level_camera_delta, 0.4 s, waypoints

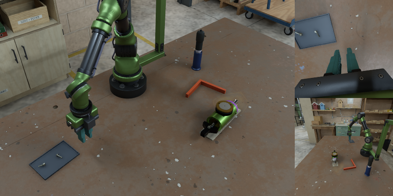R -213 780 701, -5 100 5, 67 0 74, 19. Camera 871, 0 65 76, 100 0 0

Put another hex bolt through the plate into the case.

R387542488501475502500
